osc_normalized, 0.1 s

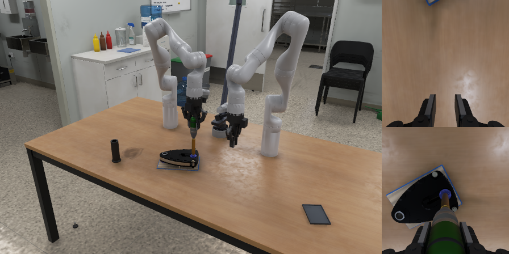R 375 45 222, 1 -1 -100, 0 100 -1, 35. L 380 260 191, 0 0 -100, -100 0 0, 24. Camera 1561 783 844, -77 -49 -42, -54 84 0

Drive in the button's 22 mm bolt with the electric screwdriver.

[-0.002, -0.001, -0.004, 0.000, 0.000, 0.000, 1.00, 0.000, 0.000, 0.000, 0.000, 0.000, 0.000, 0.44]
